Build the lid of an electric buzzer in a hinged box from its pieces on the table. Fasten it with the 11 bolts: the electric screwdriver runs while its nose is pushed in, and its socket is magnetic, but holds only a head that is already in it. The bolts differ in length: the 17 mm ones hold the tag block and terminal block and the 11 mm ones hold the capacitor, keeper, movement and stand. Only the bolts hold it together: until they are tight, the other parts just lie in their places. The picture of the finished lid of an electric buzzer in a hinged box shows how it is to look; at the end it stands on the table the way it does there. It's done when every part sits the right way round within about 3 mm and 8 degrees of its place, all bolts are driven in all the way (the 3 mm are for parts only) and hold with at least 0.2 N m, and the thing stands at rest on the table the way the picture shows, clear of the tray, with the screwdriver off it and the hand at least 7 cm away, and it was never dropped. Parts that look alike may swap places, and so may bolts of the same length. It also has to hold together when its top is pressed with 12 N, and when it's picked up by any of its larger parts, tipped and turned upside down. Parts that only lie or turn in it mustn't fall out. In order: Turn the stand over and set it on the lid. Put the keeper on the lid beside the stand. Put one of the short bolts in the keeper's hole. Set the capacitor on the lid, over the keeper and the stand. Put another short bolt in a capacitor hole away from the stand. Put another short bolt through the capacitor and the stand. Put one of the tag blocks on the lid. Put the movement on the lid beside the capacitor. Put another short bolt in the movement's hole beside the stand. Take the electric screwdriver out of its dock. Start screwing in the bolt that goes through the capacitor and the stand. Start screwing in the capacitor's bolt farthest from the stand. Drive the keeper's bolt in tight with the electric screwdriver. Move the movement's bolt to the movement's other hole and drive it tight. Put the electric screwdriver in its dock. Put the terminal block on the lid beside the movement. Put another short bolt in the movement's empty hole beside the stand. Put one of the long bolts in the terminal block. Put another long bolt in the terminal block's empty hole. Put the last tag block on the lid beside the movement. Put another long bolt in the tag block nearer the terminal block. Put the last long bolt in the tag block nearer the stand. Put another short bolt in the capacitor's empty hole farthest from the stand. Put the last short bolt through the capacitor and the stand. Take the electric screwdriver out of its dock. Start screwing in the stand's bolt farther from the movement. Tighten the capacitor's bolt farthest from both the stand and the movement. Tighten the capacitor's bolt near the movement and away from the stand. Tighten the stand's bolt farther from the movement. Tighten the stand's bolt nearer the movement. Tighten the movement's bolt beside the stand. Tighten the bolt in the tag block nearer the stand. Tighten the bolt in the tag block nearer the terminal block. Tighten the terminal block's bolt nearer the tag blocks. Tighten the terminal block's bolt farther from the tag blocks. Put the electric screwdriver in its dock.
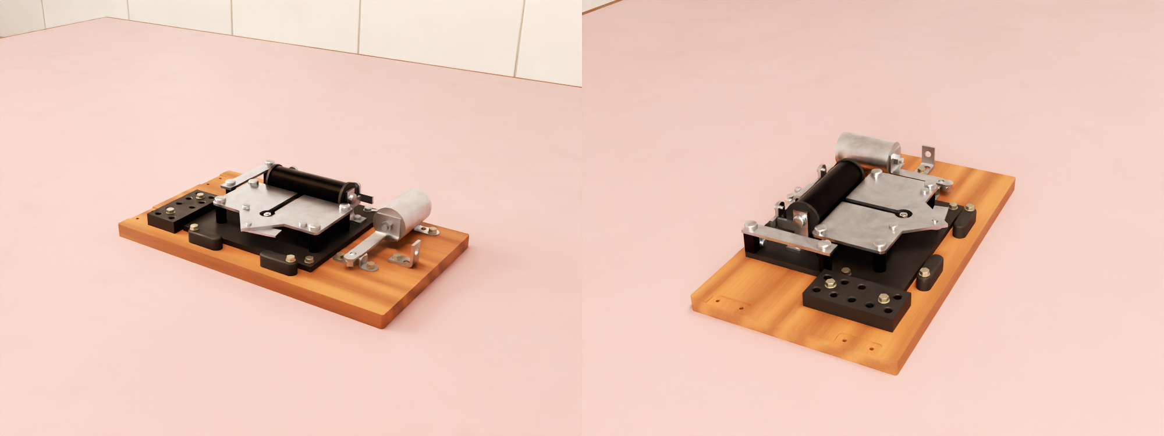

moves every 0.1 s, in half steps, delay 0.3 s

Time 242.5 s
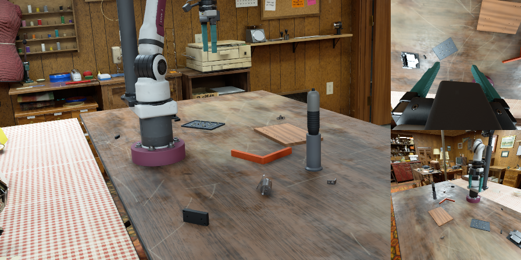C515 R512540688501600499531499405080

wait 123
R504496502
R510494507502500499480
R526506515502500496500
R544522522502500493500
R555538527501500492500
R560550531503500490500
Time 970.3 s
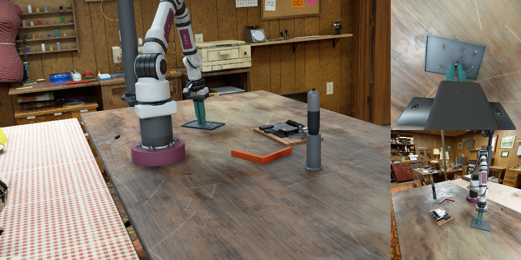C515 R500610698509599514585500447006

R527472473510528520500
R527478473510528520500
R527482473510528520500
R527486475510528520500
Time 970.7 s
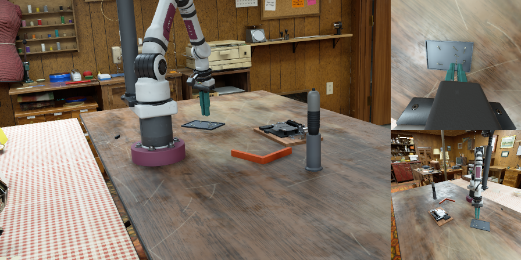C515 R505600694500598519575512435006

R527488475510528520500
R525490474511528522500
R525490474510528520500
R524492472510530520500
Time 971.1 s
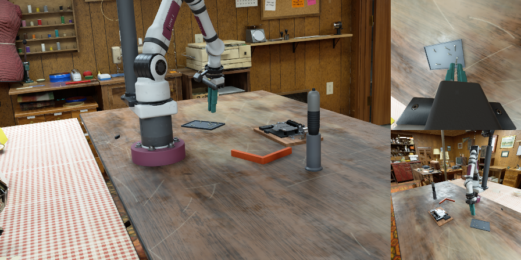C515 R511596688490595528557529423006

R524492472510530520500
R525492474510528520500
R525494474510528520500
R527498475510528520500
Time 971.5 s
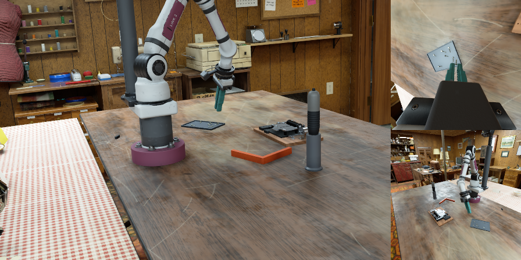C515 R516594684483591538537541416006

R527500475510528520500
R527498475511528522500
R527496475511528519500
R528498474510530520500
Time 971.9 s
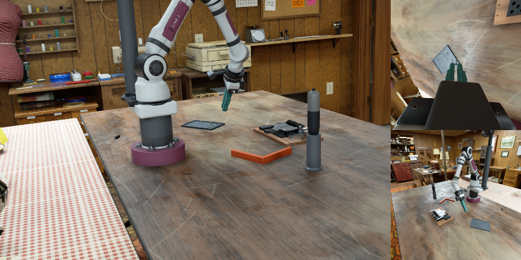C515 R522592677479584551507553415006

R530500473510530520500
R528500474510528520500
R525498474510528520500
R525500474510528520500
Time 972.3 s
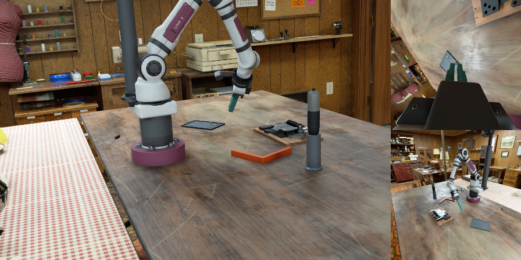C515 R528592672478576561484559421006

R527500475511528519500
R528500477513530521500
R527500475511530522500
R525502474510528520500
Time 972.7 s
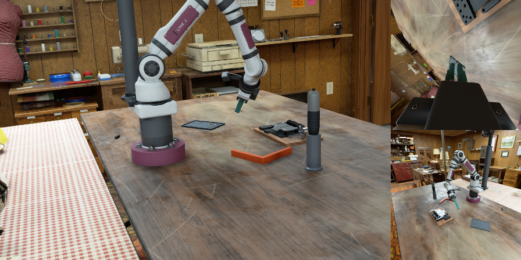C515 R535591665482567572456560433006

R525504474510528520500
R527504475510528520500
R527504475510528520500
R527506475510530520500
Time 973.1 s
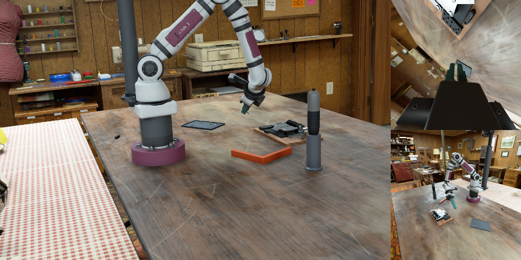C515 R540591660489557581434556451006

R529506476511530519500
R531506475513528521500
R531508475511528522500
R531508475510530520500
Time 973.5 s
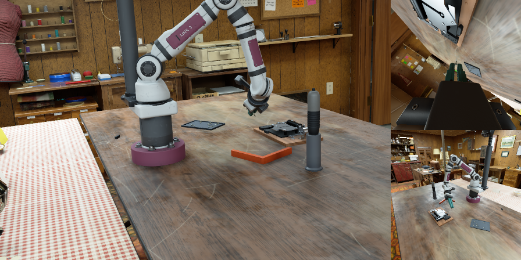C515 R546592654499550587417548471006

R531506475510530520500
R531508472510528520500
R530510470510530520500
R529512469510530520500
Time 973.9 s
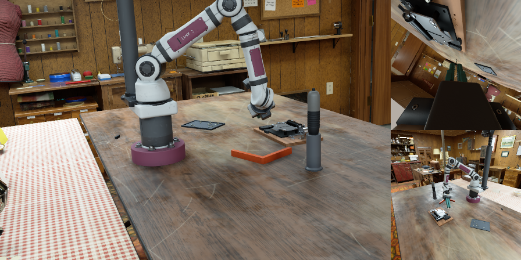C515 R553594648510542590407535494006

R531514467511530519500
R529518469511528519500
R527520470510526520500
R525522474507524517500
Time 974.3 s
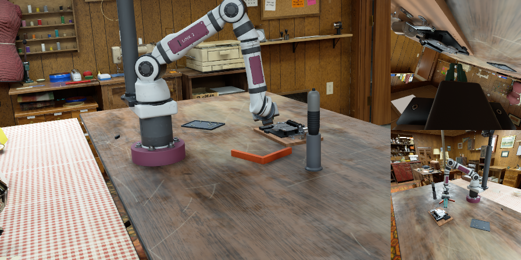C515 R560596642524538589404520517006

R522524479507520512500
R514524485504512509500
R507520492501506504500
R500512497
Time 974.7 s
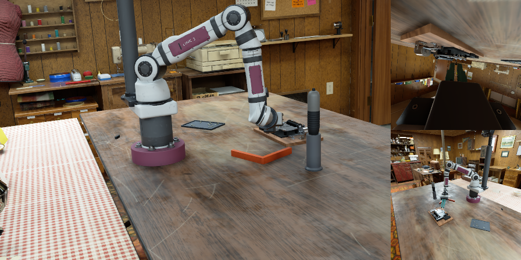C515 R565600636535535587406505535006

R500506500500502500500
R500502500
hold
hold
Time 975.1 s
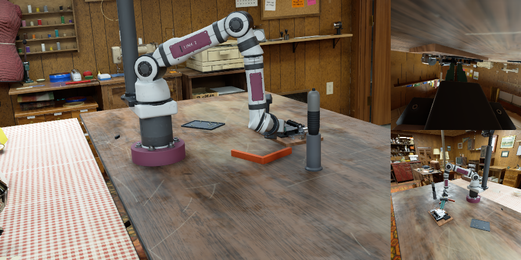C515 R568605633539535585409500542006

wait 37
R500502500
R500504500
hold
hold
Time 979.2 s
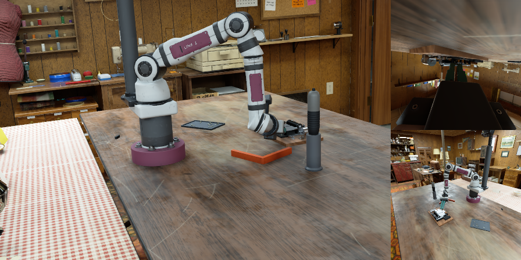C515 R568605633540534585410499543006

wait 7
R499498498
R499496496
R501498494
R501500494
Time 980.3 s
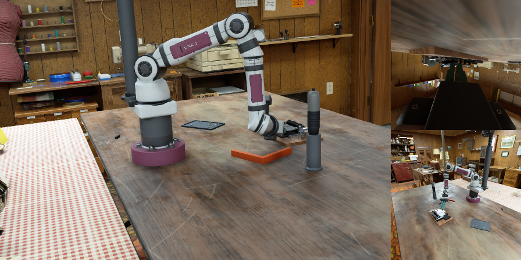C515 R568605633540534585410499543006

hold
R500502500
R500504503
R500504503
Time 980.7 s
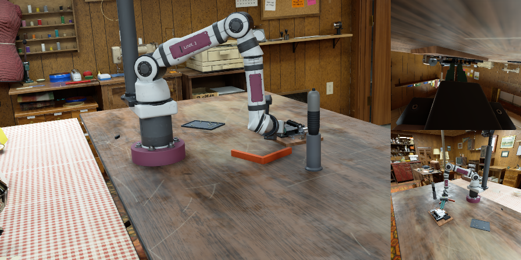C515 R568605632540534585410499543006

hold
R500502500
hold
hold
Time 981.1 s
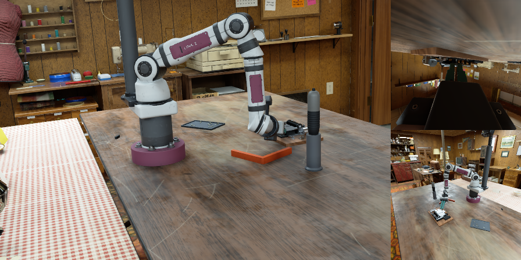C515 R568606632540534585410499543006

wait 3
R500502500
R500504500
R500506500
R500508500
hold
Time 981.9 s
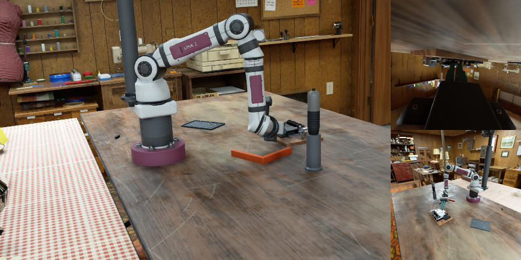C515 R568606632540534585410499543006

R500504500
hold
hold
hold
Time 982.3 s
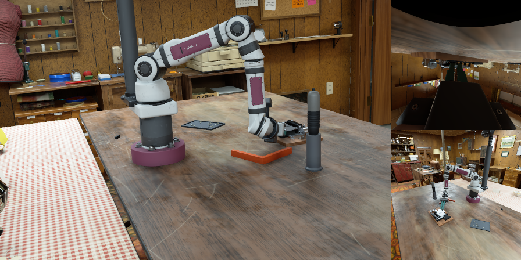C515 R568607632540534585410499543007

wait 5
R500502500498500501508
hold
hold
hold
hold
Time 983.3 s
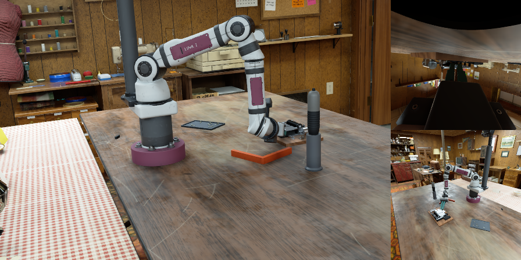C515 R568607632540534585410499543006

hold
hold
hold
hold
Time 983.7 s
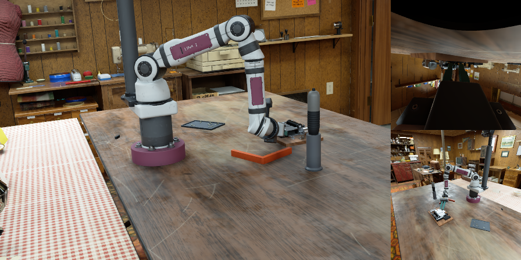C515 R568608632540535585410499543014

hold
hold
hold
hold
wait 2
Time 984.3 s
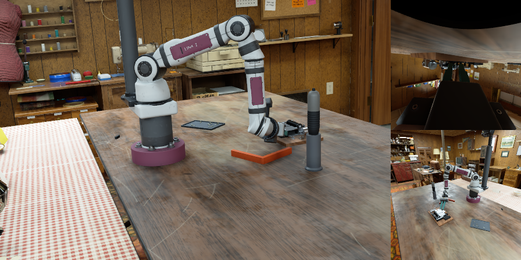C515 R568608632540535585410499543014

hold
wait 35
R500496497
R496488495500498500500
R491476494500494497500
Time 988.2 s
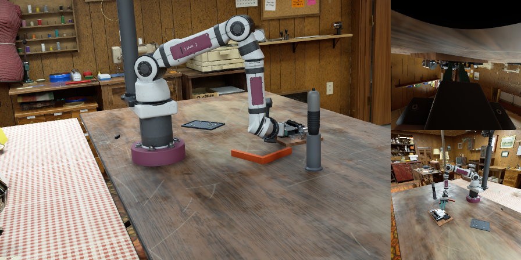C515 R568608632540535585410499543014

R482470499499488496500
R472476506501478492500
R464486512502470489508
R461490514502466486500
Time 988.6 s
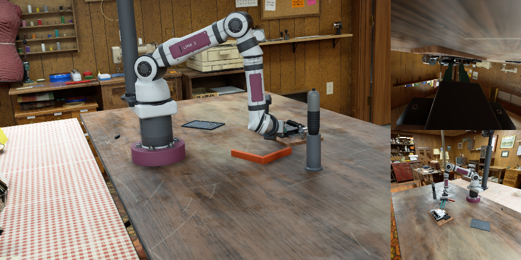C515 R566604631538534586408500540014

R462492513502464486500
R465494513502464489500
R467496512502464489500
R468496514503464488500
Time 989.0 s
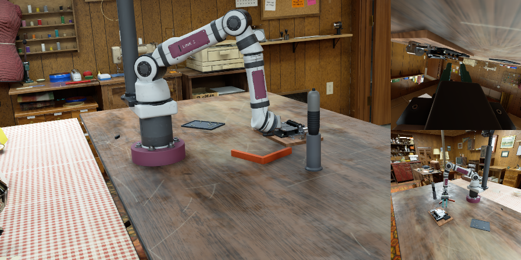C515 R560601634524532592403507523021

R468496514503464488500
R468496514503466488500
R468498514505466489500
R469498513503464490500
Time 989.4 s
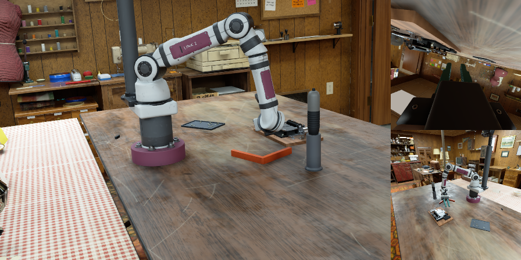C515 R552599637498529596402518493022

R469498513503464490500
R469498513505464489500
R470498510505464489500
R472498509503466490500
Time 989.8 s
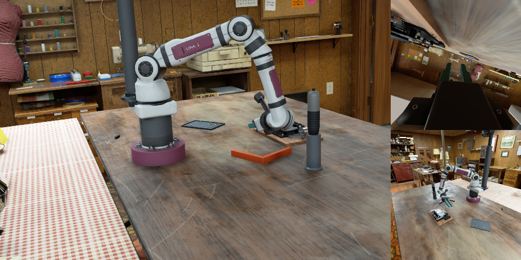C515 R545599640476528593409526468022

R473498510504466492500
R473498510504464492500
R473498510504464492500
R474498512504464492500
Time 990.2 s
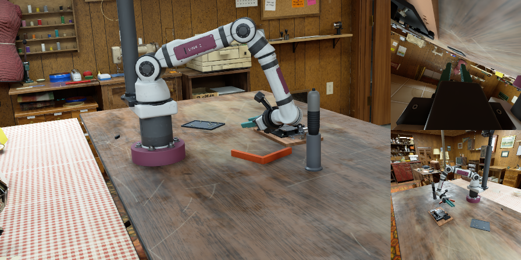C515 R538598642454528584422533447022

R474498512504464492500
R476498511504464492500
R476498511505464494500
R477500509505466494500
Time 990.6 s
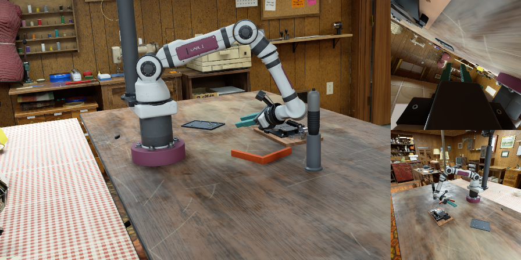C515 R533598645435529570442540429022

R477500509502464493500
R478500511502464493500
R480500510504464495500
R480500510504464495500
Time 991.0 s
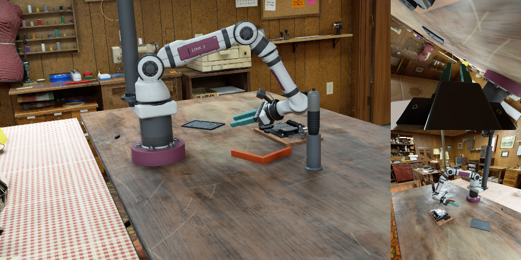C515 R527598647420531551465545418022

R481500511504464495500
R482500513504464495500
R482500516502466496500
R481500514502466496500
